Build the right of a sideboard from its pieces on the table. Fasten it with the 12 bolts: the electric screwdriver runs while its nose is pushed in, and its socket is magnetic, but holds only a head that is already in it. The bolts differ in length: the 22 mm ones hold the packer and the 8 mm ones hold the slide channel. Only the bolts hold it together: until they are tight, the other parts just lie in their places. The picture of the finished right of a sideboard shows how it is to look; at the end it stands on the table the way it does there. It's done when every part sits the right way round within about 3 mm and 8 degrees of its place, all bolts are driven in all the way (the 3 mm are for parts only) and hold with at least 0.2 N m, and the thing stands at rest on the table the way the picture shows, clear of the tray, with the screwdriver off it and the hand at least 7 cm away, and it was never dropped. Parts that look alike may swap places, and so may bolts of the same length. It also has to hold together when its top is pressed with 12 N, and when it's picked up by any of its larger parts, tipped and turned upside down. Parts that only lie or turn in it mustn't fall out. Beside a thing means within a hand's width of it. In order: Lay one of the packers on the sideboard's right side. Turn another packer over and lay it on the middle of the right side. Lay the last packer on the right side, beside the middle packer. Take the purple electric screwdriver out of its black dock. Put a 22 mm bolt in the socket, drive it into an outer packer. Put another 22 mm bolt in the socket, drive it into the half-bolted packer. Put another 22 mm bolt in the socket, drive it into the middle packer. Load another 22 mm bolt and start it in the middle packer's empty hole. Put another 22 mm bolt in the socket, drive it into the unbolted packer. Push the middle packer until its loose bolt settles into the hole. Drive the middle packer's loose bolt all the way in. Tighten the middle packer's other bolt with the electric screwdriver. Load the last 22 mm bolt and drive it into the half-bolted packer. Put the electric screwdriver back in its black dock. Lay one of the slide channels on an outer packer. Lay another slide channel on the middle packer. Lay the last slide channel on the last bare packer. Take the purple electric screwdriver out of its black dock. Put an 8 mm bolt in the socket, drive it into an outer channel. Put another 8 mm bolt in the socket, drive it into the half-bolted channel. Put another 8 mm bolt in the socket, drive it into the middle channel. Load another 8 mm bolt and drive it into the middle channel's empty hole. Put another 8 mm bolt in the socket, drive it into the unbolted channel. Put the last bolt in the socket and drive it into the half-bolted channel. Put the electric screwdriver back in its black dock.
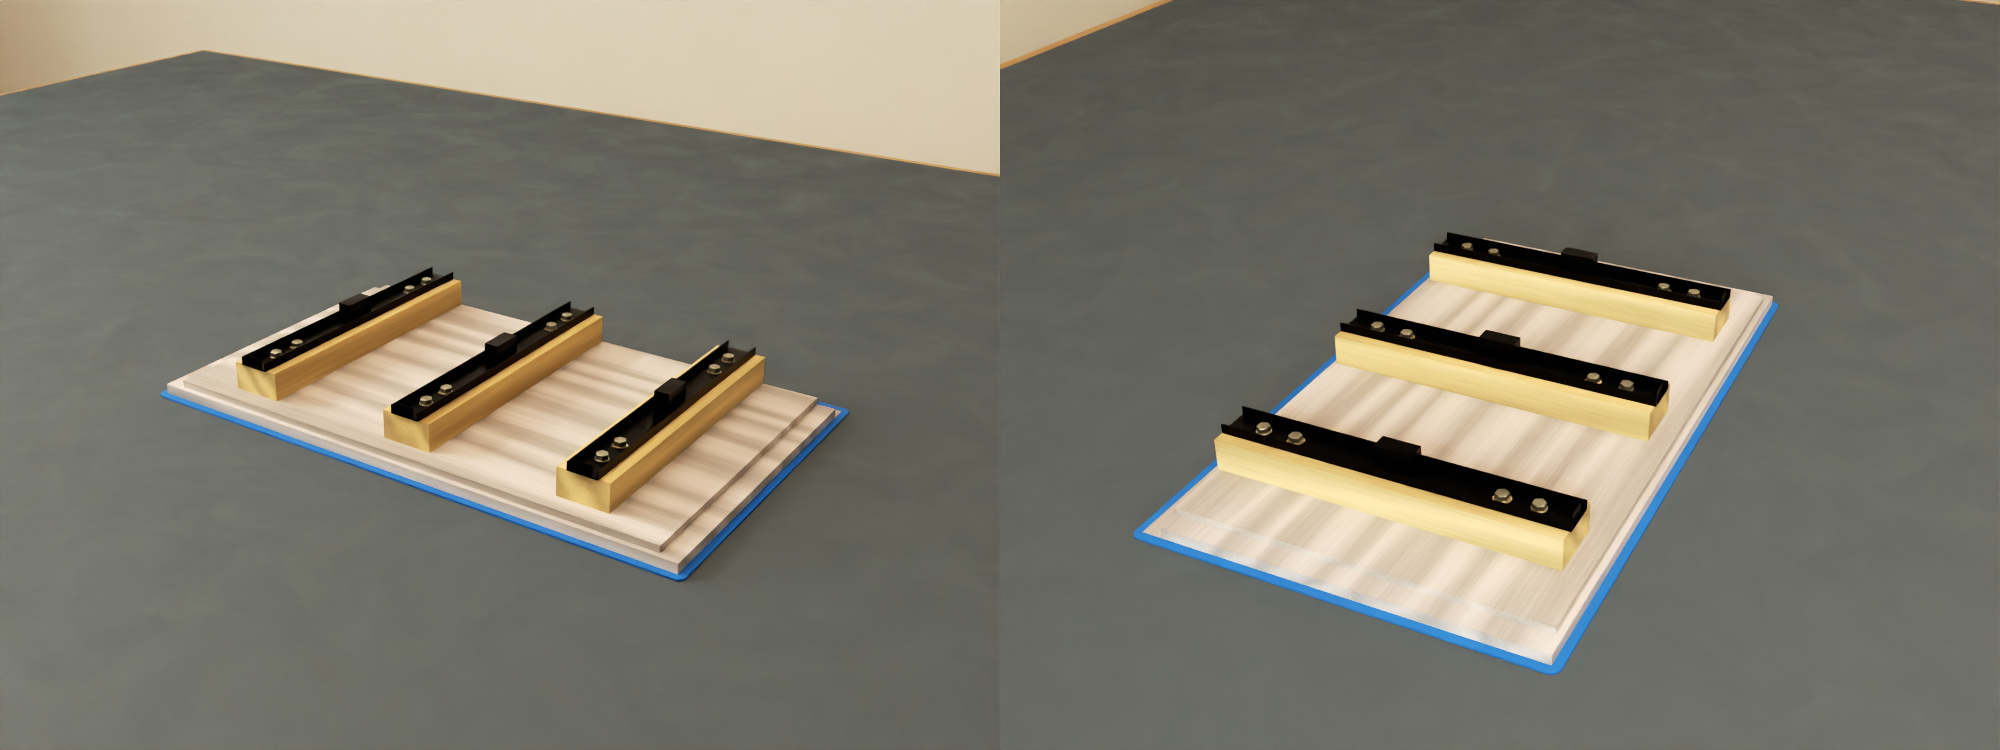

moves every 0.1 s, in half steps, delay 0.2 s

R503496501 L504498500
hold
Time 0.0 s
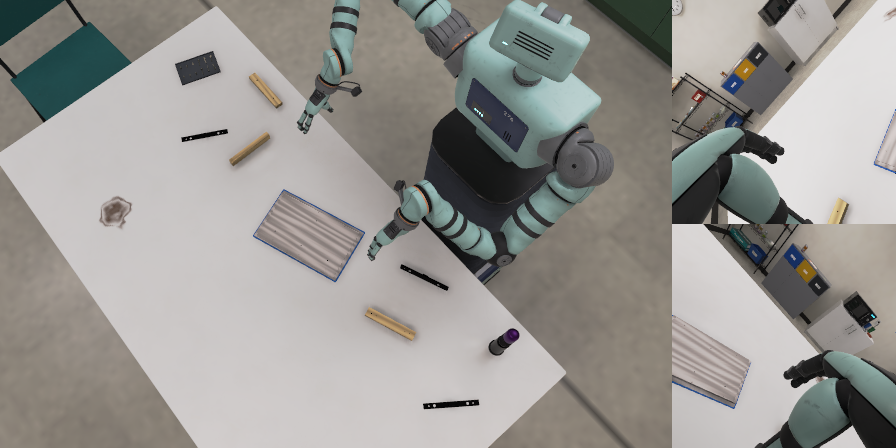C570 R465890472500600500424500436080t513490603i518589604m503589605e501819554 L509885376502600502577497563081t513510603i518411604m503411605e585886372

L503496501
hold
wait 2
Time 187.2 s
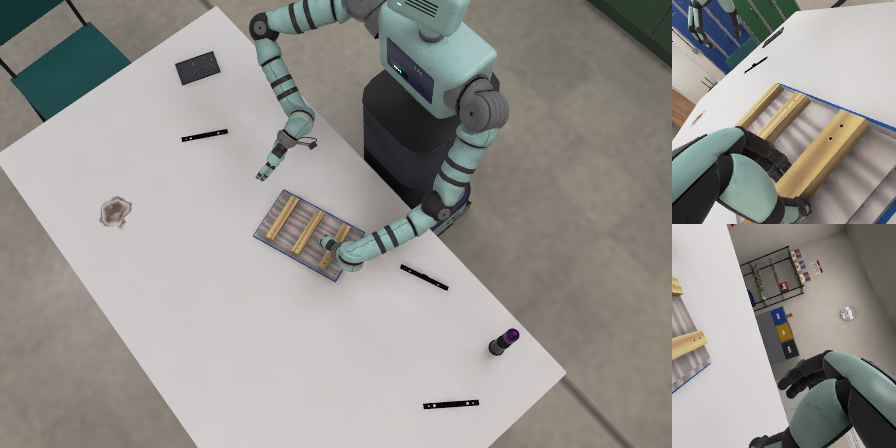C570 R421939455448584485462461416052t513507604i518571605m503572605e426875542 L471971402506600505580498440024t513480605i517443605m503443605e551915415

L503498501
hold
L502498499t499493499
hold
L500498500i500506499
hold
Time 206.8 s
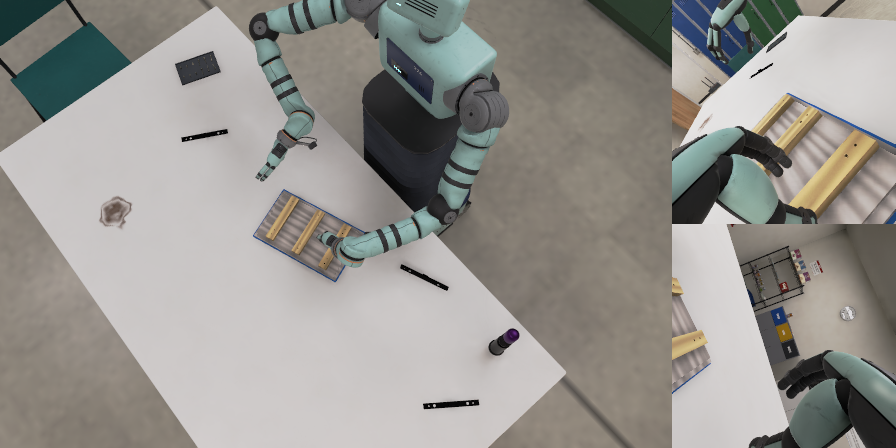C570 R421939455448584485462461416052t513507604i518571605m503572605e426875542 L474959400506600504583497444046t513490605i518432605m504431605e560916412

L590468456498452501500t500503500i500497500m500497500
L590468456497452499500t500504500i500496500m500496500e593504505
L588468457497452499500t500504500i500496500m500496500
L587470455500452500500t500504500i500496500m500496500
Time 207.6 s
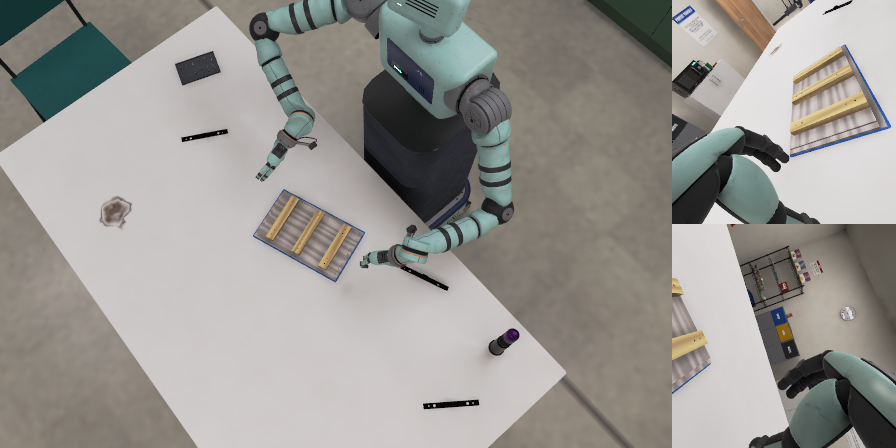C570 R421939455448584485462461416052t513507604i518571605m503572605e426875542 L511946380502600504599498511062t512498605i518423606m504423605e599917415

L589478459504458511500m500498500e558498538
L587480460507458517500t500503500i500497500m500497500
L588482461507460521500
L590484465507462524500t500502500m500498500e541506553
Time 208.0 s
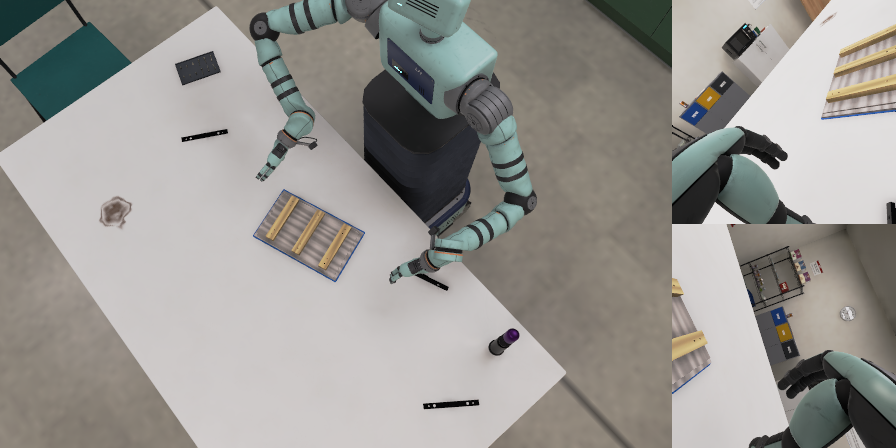C570 R421939455448584485462461416052t513507604i518571605m503572605e426875542 L528941371494600506592503540069t512501605i518420606m504420605e611916421

L591486467509462527500
L592488468508464530500t500501500i500499500m500499500
L594492467510466534500e519510549
L594496467510466538500m500499500
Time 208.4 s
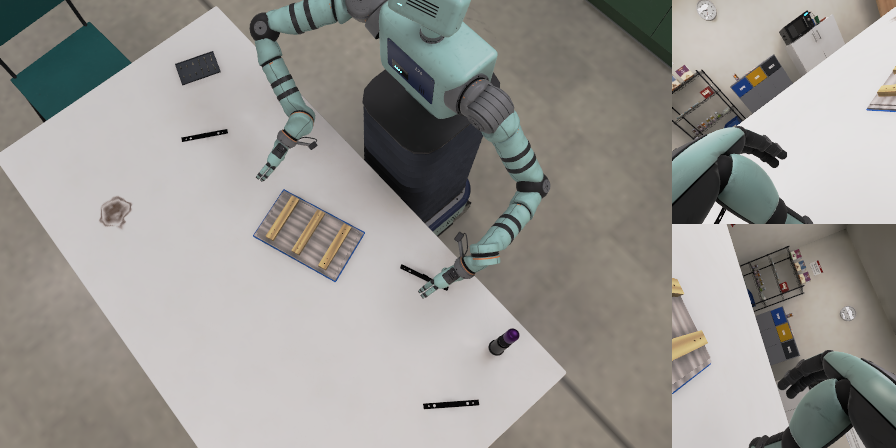C570 R421939455448584485462461416052t513507604i518571605m503572605e426875542 L550937361470595508571517569074t512504605i518418606m504418605e623916435

L592500468509468541500
L595502469510468542500
L594504472510468547500
L588502473510470550500e479518512
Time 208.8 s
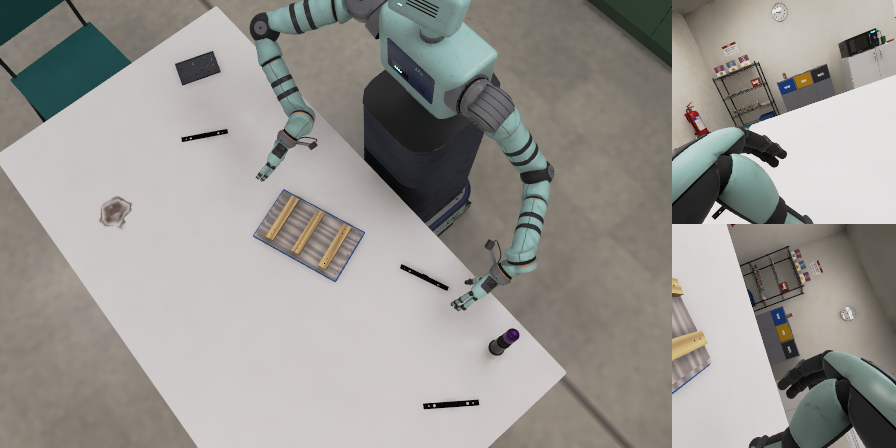C570 R421939455448584485462461416052t513507604i518571605m503572605e426875542 L571936353442581504544528585076t512505605i518417605m504417605e624918443

L588502473508470551500
L589504475508470551500
L588506478509472552500
L587508479509472552500
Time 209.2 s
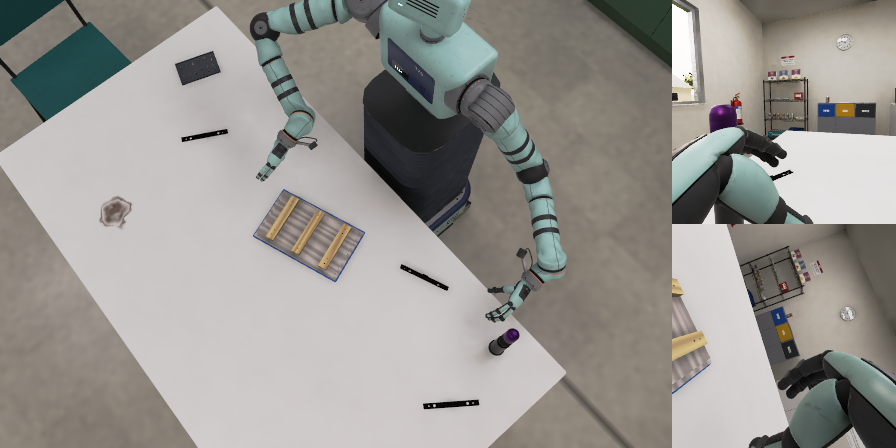C570 R421939455448584485462461416052t513507604i518571605m503572605e426875542 L592936346416553492511532594076t512505605i518417605m504417605e621921444

L583508476511470551500
L578506475510472550500
L562502472507474544500
L536500470507478540500e476500465
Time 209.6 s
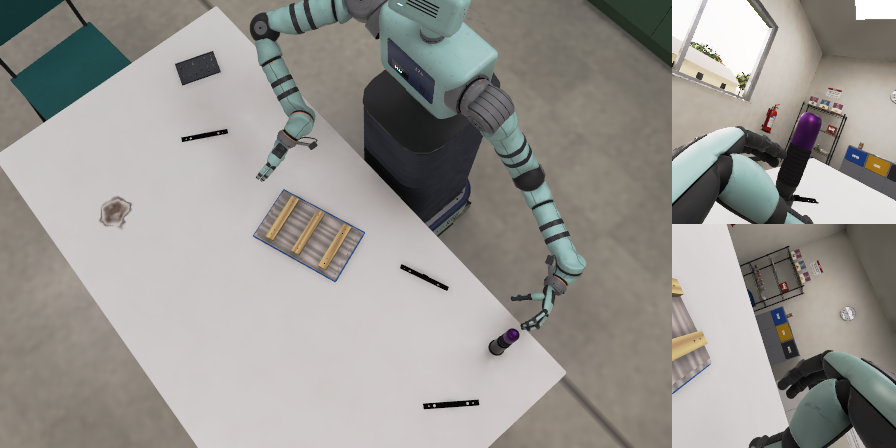C570 R421939455447584485462461416052t513507604i518571605m503572605e426875542 L609937340405522477482524596076t512505605i518417605m504417605e619921440

L496498465506484527500
L461496464503490514500
L449492471501496506500e461514488
L455490482
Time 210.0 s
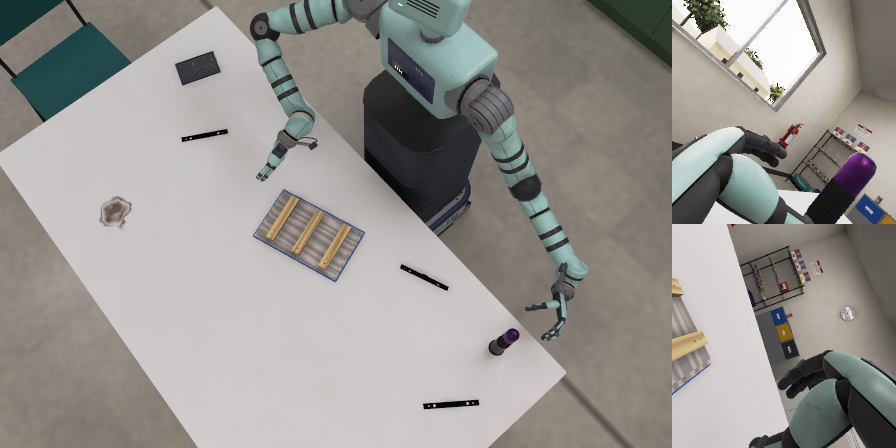C570 R421939455447584485462461416052t513507604i518571605m503572605e426875542 L618937333407496462462511592076t512505605i518417605m504417605e614921432

L475494493
L493494499
hold
hold
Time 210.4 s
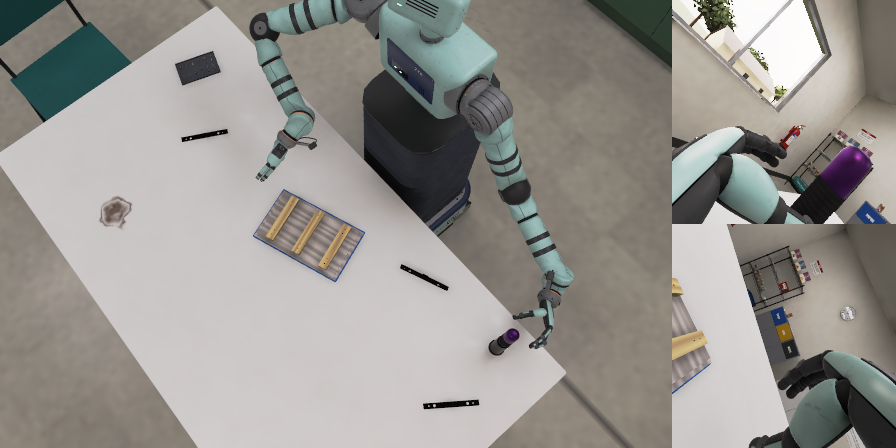C570 R421939455448584485462461416052t513507604i518571605m503572605e426875542 L609936328408494461460509591076t512505605i518417605m504417605e608923431

hold
hold
hold
hold
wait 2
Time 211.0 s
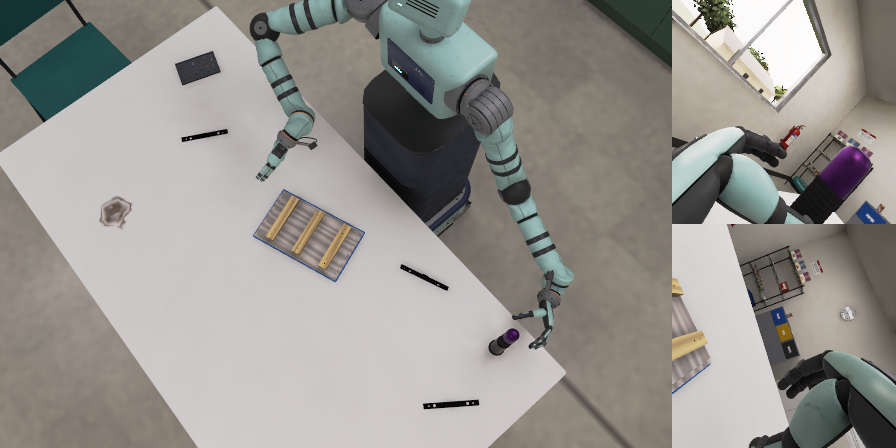C570 R421939455447584485462461416052t513507604i518571605m503572605e426875542 L609936328408494461460509591076t512505605i518417605m504417605e608923431

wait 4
L499496503m500501500
L490496499t501497500i500502500m500502500
L477496492t501491501i500506501m500504500
L467496486t501481501i499513501m500507500
L459496484498500501500t501479500i499514501m500508500
L457496485t501478499i499515500m500509500
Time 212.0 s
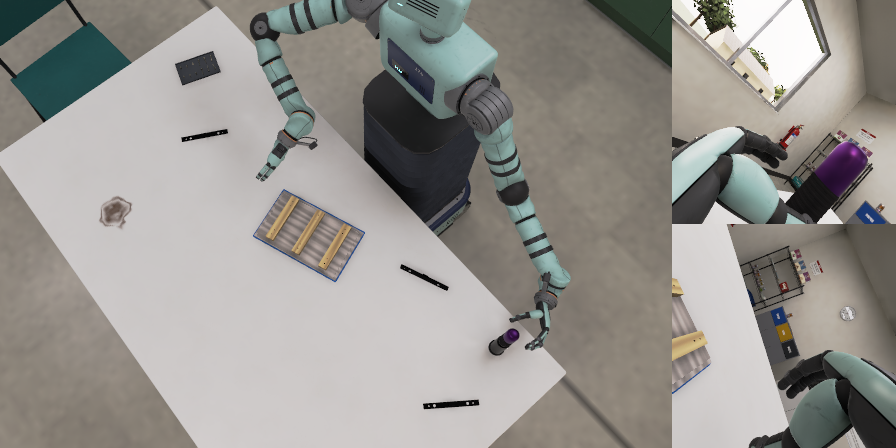C570 R421939455447584485462461416052t513507604i518571605m503572605e426875542 L605936325408494461460509591062t513496606i518423606m504421605e606924430

L457494485t500488498i500509499m500507500
L459494484t499517499i501490499m500496500
L458496482t499509499i501500499m500507500
L462498485t499511499i501496499m500502500
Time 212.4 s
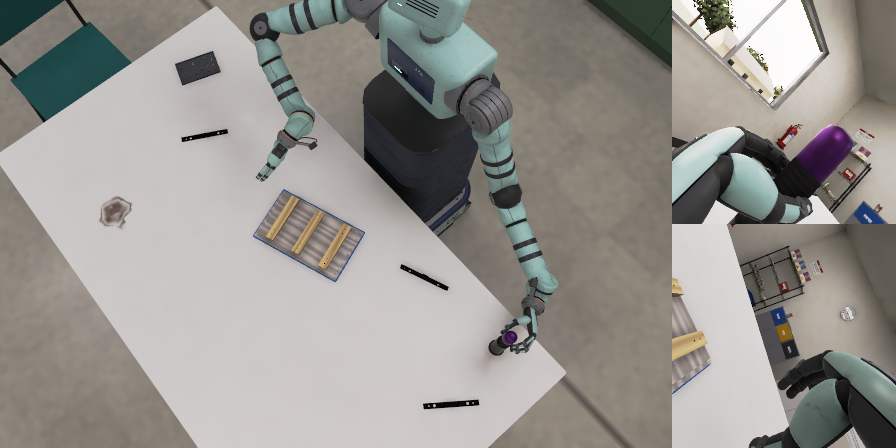C570 R421939455447584485462461416052t513507604i518571605m503572605e426875542 L595936322408493461460510591039t513482605i517433606m504428605e600925428

L471498489t500502499i500499499m500502500
L479496491i500498500m500499500
L485496494t500499500i500501500m500501500
L489496497t500493500i500505500m500503500
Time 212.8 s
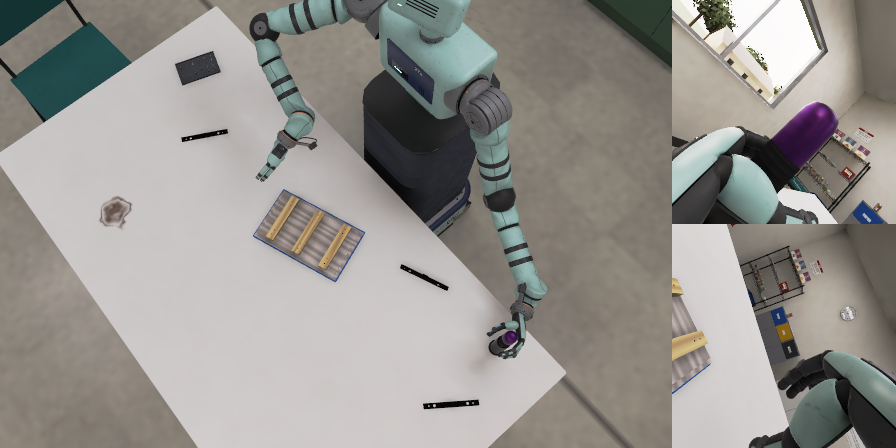C570 R421939455448584485462461416052t513507604i518571605m503572605e426875542 L588936318408493461460510591050t513492604i518429605m504430605e596925425

L493496499t501484498i500511499m500506499
Lt502476495i499516497m500509498
Lt500503500i500498500m500499500
hold
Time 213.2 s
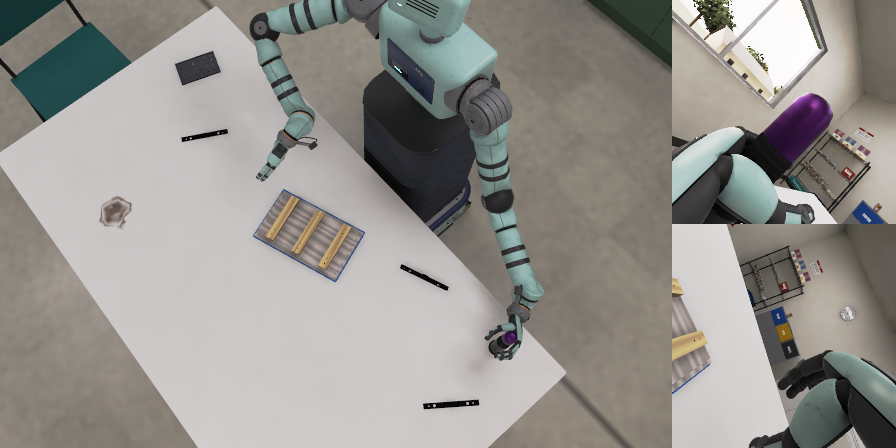C570 R421939455447584485462461416052t513507604i518571605m503572605e426875542 L586936317408493461460510591028t514478603i518440604m504436604e596925425

hold
hold
hold
Lt502496500i500512496m500505499
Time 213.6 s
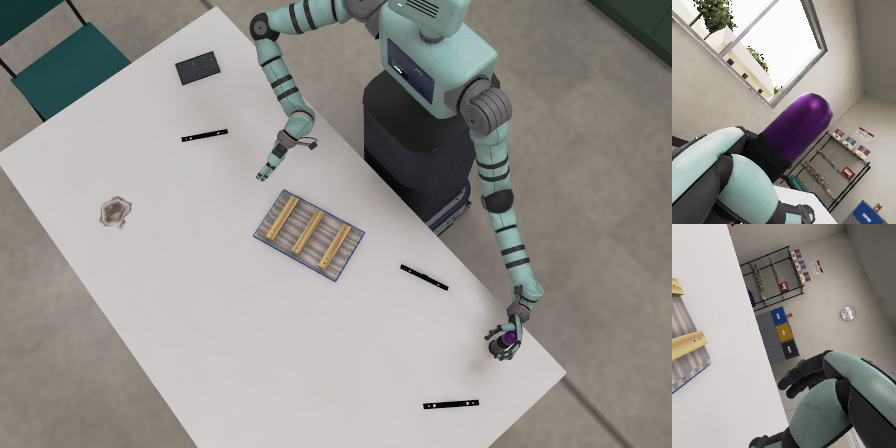C570 R421939455447584485462461416052t513507604i518571605m503572605e426875542 L587936317408493461460510591043t513488604i518433605m504432605e596925425

Lt508483498i500530481m500522488
Lt513469490i499533461m501534467
Lt513467486i499518456m501527455
Lt508474485i500503471
Lt502485490i500499485
